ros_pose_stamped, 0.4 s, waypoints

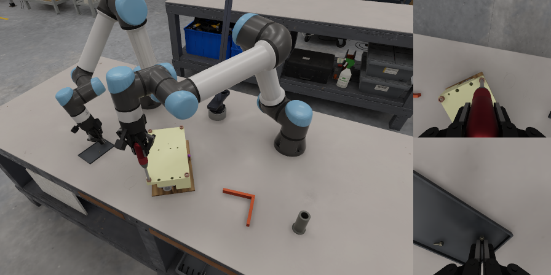R 459 -420 30, -12 23 -97, -89 -46 0, 2. L 589 -16 271, 2 0 -100, 18 -98 0, 33. Camera 1020 484 911, -63 -35 -69, -46 89 -2
right_pose: {position: {x: 0.4590, y: -0.4197, z: 0.0300}, orientation: {x: -0.848, y: 0.514, z: 0.112, w: 0.068}}
right_gripper: {position: 0.0019}
left_pose: {position: {x: 0.5885, y: -0.0158, z: 0.2713}, orientation: {x: -0.996, y: -0.088, z: -0.009, w: 0.001}}
left_gripper: {position: 0.0331}

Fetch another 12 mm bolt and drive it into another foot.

right_pose: {position: {x: 0.4611, y: -0.3998, z: 0.0570}, orientation: {x: -0.862, y: 0.496, z: 0.080, w: 0.067}}
right_gripper: {position: 0.0000}
left_pose: {position: {x: 0.5885, y: -0.0147, z: 0.2683}, orientation: {x: -0.996, y: -0.088, z: -0.009, w: 0.001}}
left_gripper: {position: 0.0238}
